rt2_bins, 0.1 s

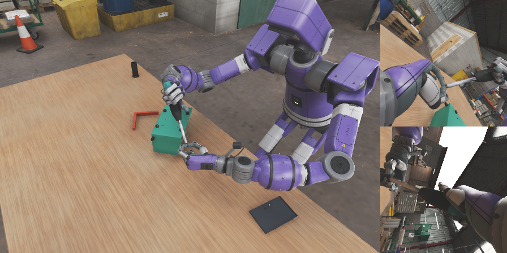R 677 -124 367, 92 37 -11, -28 85 45, 0, tips 65 96 78, 21 32 79, 5 30 72, -11 24 53. L 639 -58 218, -10 -99 -5, -99 11 0, 0, tips 18 -39 106, 20 -51 108, 7 -45 63, -10 -43 56. Base. Camera 1009 461 845, -46 -61 -65, -79 61 0

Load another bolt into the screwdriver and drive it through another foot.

0 129 130 129 121 133 120 255 128 128 128 128 128 128 128 128 128 128 128 128 128 128 128 128 128 128 255 128 128 128 128 128 128 128 128 128 128 128 128 128 128 128
